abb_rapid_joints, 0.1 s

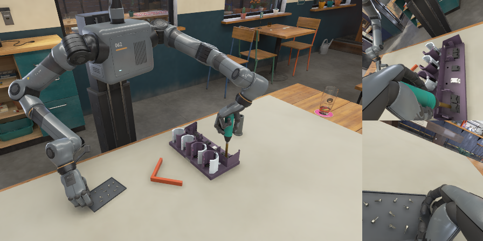R joints -41 46 1 116 25 -36 50, 352 -444 1, 7 25 -97, 88 -48 -6, 5, tips 18 31 107, 25 62 109, 6 44 75, -13 40 67. L joints 69 24 -52 54 96 -99 -112, 623 71 174, 16 -4 -99, 86 50 12, 28, tips 17 -25 124, 26 -71 125, 6 -68 124, -14 -43 56. Torso joints 684. Base. Camera 1042 -695 731, -57 64 -51, 75 66 -1
T_ROB_R: MoveAbsJ [-40.9,45.9,0.5,116.4,25.2,-36.3,50.2], vmax, fine, tool0;
T_ROB_R: g_MoveTo 4.9;
T_ROB_R: Set_thumb [17.6,31.3,107.2];
T_ROB_R: Set_index [25.3,61.6,108.5];
T_ROB_R: Set_middle [5.6,43.9,74.6];
T_ROB_R: Set_ring [-13.1,39.9,66.9];
T_ROB_L: MoveAbsJ [69.5,24.5,-51.8,53.7,96.3,-99.3,-112.4], vmax, fine, tool0;
T_ROB_L: g_MoveTo 27.8;
T_ROB_L: Set_thumb [17.1,-25.2,123.6];
T_ROB_L: Set_index [25.7,-70.6,124.5];
T_ROB_L: Set_middle [5.6,-68.5,124.1];
T_ROB_L: Set_ring [-13.6,-42.8,56.4];
Set_torso [684.5];
Set_base [0.0,0.0,0.0];

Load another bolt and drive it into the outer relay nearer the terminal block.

T_ROB_R: MoveAbsJ [-40.7,45.7,0.3,116.1,25.1,-36.3,50.2], vmax, fine, tool0;
T_ROB_R: g_MoveTo 0.0;
T_ROB_R: Set_thumb [17.6,36.8,107.2];
T_ROB_R: Set_index [25.3,58.2,108.6];
T_ROB_R: Set_middle [5.6,44.0,74.0];
T_ROB_R: Set_ring [-13.2,39.8,66.3];
T_ROB_L: MoveAbsJ [69.2,25.1,-51.7,54.8,96.4,-99.4,-111.9], vmax, fine, tool0;
T_ROB_L: g_MoveTo 13.2;
T_ROB_L: Set_thumb [20.2,-52.2,114.6];
T_ROB_L: Set_index [25.7,-55.6,120.5];
T_ROB_L: Set_middle [4.6,-59.3,121.0];
T_ROB_L: Set_ring [-13.4,-42.1,56.9];
